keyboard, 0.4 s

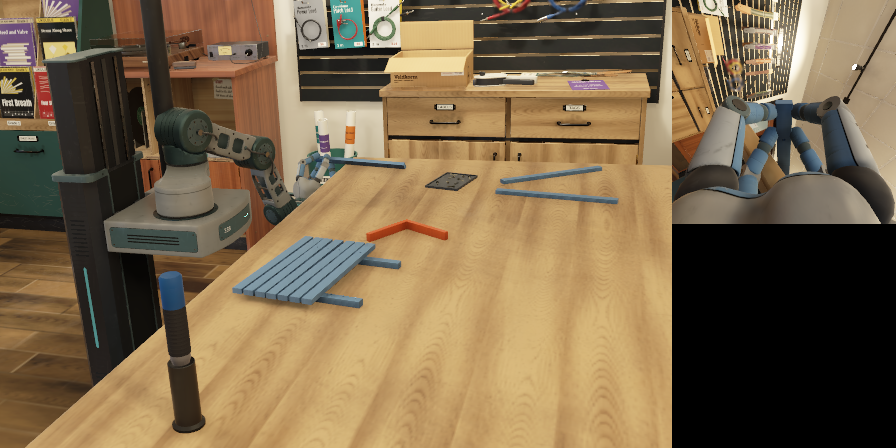R -74 632 2464, 39 -63 67, 39 -55 -74, 29, tips 0 -24 157, 24 0 157, 0 24 157, -24 0 157. Base. Camera 1400, -2 32 95, 100 5 0

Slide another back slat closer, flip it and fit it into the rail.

> f1 i1 l1 x15 thumb 0 -2 1 index 4 0 2 middle 0 3 2 ring -4 0 2
